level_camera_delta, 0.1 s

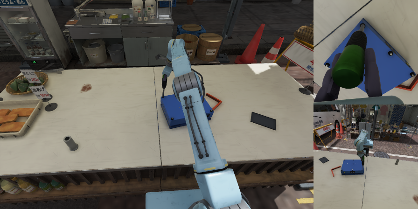R 61 545 778, -23 97 9, 34 -1 94, 30. Base. Camera 806, 0 72 70, 100 0 0

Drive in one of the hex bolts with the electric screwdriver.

R498506502499501498470 B500500500
